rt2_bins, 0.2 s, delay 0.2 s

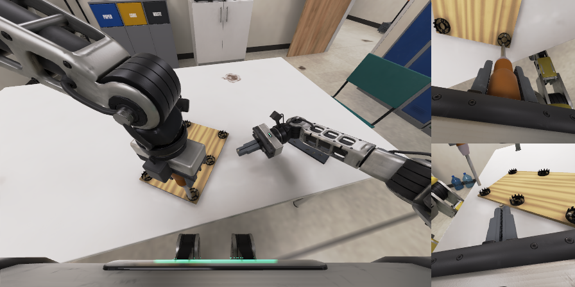R 394 -86 61, -33 92 -21, 94 34 0, 2. L 251 76 167, 0 0 -100, -39 -92 0, 37. Base. Head 0 52. Camera 115 0 463, 62 0 -79, 0 -100 0

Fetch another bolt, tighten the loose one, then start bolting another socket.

0 128 128 128 128 128 128 255 128 128 128 128 128 128 193 128 128 128 128 128
